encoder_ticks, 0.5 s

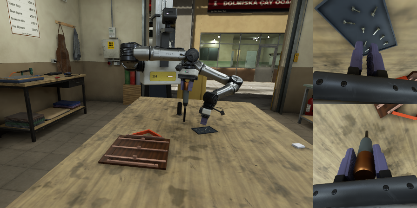R joints 100 13 -94 93 91 -95 -56, 521 -3 1078, 13 -15 -98, -71 -70 1, 30. L joints 57 54 -86 120 69 -73 -60, 385 205 818, -6 -16 -99, 81 -58 5, 12. Torso joints 331. Base. Camera 1402 -413 1235, -93 26 -25, 26 96 2
3188,2201,981,3106,3078,970,1411,30,2698,2657,1072,3410,2830,1212,1367,12,331,0,0,2048

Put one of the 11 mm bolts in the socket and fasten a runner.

3189,2201,982,3106,3079,969,1411,0,2668,2652,1082,3388,2840,1230,1458,12,331,0,0,2048
